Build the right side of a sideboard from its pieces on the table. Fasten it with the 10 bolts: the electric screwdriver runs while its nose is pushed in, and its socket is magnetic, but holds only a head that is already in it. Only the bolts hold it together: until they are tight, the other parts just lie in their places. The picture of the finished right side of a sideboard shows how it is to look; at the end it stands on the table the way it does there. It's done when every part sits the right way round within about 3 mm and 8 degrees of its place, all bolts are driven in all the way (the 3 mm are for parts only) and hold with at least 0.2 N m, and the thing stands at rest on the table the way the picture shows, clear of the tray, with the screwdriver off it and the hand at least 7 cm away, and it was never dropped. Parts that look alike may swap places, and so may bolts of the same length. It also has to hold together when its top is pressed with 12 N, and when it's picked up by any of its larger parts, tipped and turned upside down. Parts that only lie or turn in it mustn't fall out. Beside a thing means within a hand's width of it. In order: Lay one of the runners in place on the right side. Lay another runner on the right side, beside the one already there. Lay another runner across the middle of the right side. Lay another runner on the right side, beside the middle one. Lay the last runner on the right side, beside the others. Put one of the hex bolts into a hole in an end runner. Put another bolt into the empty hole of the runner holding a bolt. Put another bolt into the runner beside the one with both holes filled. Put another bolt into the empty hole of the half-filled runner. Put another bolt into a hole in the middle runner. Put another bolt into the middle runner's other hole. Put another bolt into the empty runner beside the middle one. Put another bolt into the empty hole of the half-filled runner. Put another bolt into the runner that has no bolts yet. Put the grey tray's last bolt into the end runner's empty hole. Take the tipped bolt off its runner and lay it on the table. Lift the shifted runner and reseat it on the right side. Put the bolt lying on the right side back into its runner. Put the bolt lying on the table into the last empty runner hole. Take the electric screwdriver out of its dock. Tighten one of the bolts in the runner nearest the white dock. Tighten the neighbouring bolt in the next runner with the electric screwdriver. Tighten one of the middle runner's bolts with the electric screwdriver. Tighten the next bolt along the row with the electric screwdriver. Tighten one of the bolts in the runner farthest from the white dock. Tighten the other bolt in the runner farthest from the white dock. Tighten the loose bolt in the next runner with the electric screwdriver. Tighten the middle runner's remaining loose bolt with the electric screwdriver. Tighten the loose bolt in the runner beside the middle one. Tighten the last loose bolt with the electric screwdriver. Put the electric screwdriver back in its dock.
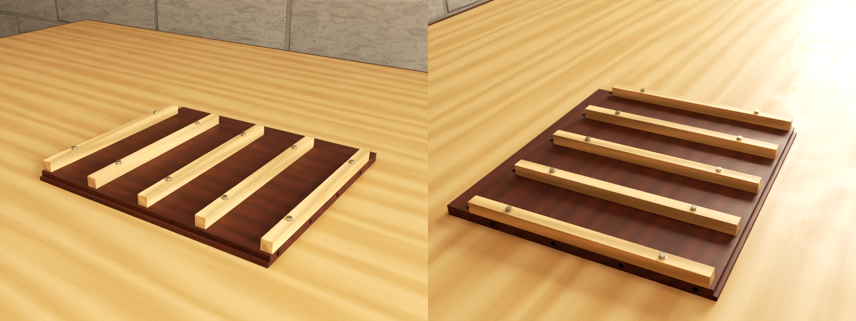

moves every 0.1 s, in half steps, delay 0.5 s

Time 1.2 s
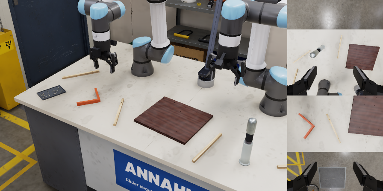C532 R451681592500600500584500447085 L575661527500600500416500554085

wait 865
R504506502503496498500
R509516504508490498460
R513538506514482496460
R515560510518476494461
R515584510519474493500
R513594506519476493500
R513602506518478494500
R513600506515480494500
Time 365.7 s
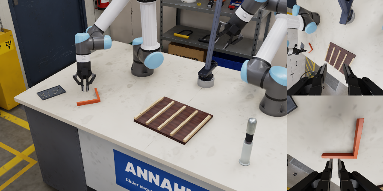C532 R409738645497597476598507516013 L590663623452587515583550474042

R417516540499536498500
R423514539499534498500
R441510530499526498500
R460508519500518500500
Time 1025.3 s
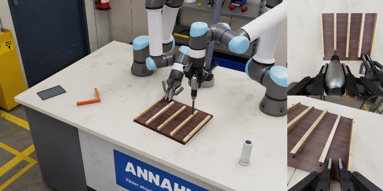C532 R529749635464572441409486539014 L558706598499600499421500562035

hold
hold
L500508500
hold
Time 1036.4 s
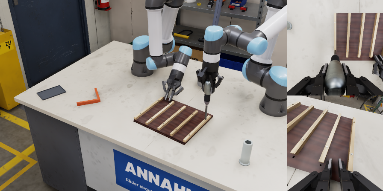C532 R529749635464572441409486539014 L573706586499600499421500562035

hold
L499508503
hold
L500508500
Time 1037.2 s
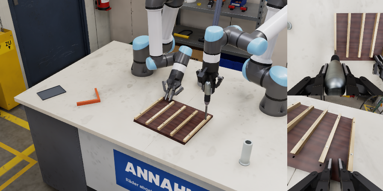C532 R529749635464572441409486539014 L573707586500600498421501561035

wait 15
L500502500
L500494500
L502478499
L502458496
L508436482
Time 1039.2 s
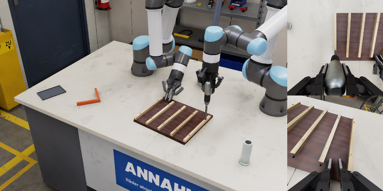C532 R529749635464572441409486539014 L573707586500600499421500562035

L514430464
R499500498 L522434443
R499490498 L529442427
R497470499 L534450417
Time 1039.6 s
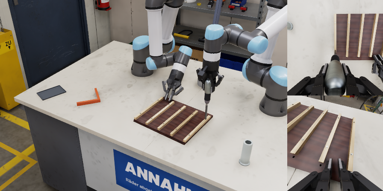C532 R529749635464572441409486539014 L573702586499600498421500562035

R497450502500500500526 L537454413497498499500
R498432501 L537458410
R500420500 L539460409
R500412500 L542464410500500500500
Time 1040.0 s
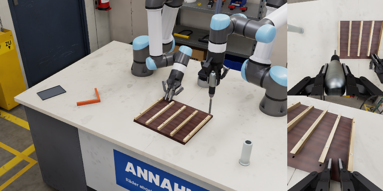C532 R529748635464572441409486539014 L577688575498600499422499562035

R500408500 L542468410
R500424500 L544476409
R501448502 L547484407
R501472502 L546494412497500499500
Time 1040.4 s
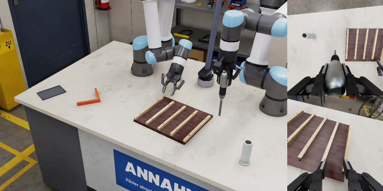C532 R528735635464572441409486539040 L586679555498600498421500561035

L542500419
L534506431
L527512444
L521522457
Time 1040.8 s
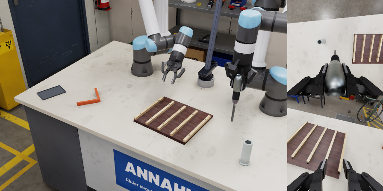C532 R528719635464572441409486539040 L595674535497600499421499561035

L515536470
L508554482
L503568493
L501574502
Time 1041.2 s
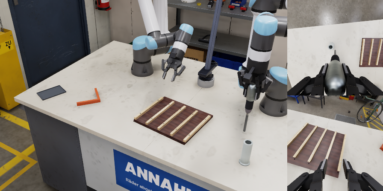C532 R529717635464572441409486539040 L603675520497600498421499562035

L500576504
L500570504
L501562502
L500548500
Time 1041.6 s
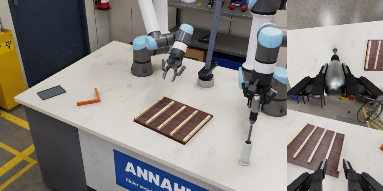C532 R529717635464572441409486539040 L605687515498600498421500561035

L500534500
L498522501
L498518501
L498512501
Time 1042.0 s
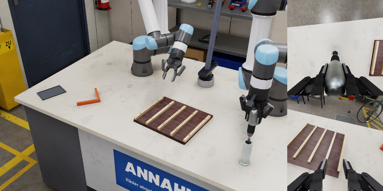C532 R529717635464572441409486539040 L606702516498600497421500561035

L500510500
hold
L501500502
hold
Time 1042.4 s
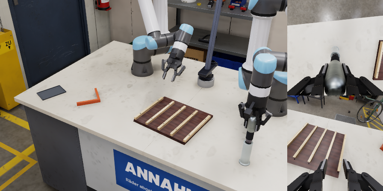C532 R529717635464572441409486539040 L605709516498600497421500561035

hold
hold
hold
hold
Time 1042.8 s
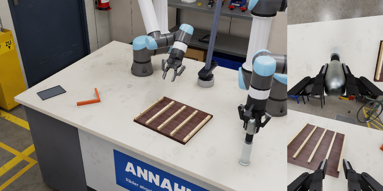C532 R529717635464572441409486539040 L605710516497600497421500561035

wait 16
L500500500502500499527
hold
hold
hold
L505500504
L514496515
L525490530502502499500
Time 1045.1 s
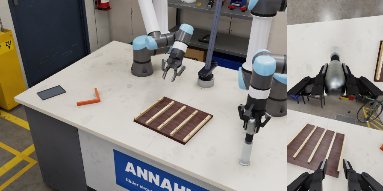C532 R529717635464572441409486539040 L605710516498600497421500561058

L539482549
L543470553502504496500
L534454542504504495500
L512444516
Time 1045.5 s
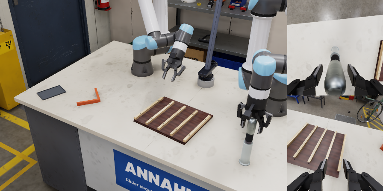C532 R529717635464572441409486539040 L606710517498600498421500561062

L486438480
L465442458
L458448448500498500500
L461454451498498504500
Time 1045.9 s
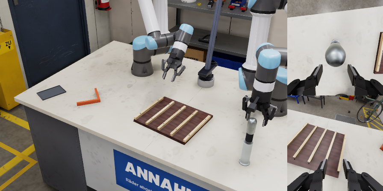C532 R529717635464572441409486539040 L614705527499600499423500563062

L475464466498496504500
L487478482498496504500
L493490492
L499498498
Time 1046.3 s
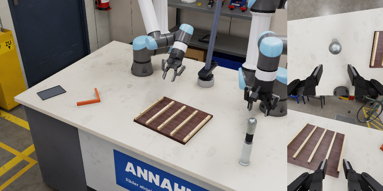C532 R529717635464572441409486539040 L610692522500600499423500563062

hold
L500500500
hold
hold
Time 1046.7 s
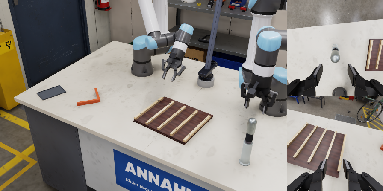C532 R529717635464572441409486539040 L606685516498600497421500561062

hold
hold
hold
hold
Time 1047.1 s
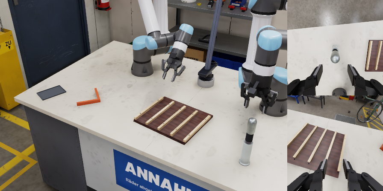C532 R529717635464572441409486539040 L605685516498600497421500561062

hold
hold
hold
hold
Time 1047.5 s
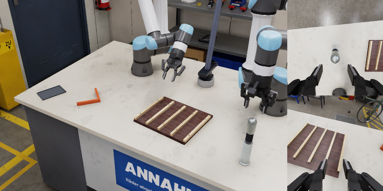C532 R529717635464572441409486539040 L605685516497600497421500561062

hold
hold
hold
hold
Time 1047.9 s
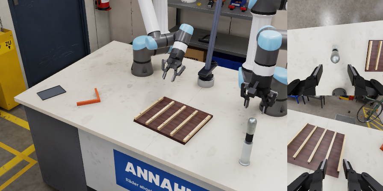C532 R529717635464572441409486539040 L605685516497600497421500561062

done
